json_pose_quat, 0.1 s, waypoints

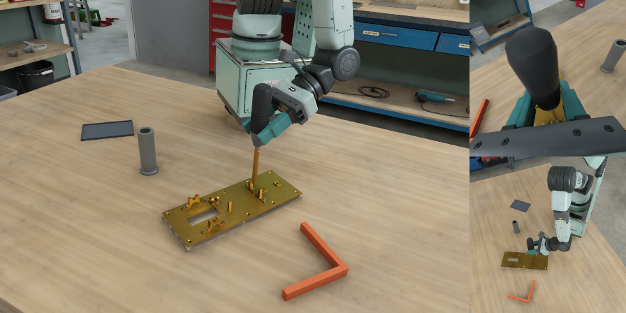R 152 388 178, 83 19 -52, 24 -97 2, 41. Camera 400 960 506, -28 -80 -53, -95 31 4
{"arm": {"position": [0.152, 0.388, 0.178], "rotation": [0.049, -0.866, -0.111, -0.485], "gripper": 0.041}}

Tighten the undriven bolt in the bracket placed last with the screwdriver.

{"arm": {"position": [0.153, 0.386, 0.178], "rotation": [0.018, -0.873, -0.047, -0.486], "gripper": 0.001}}
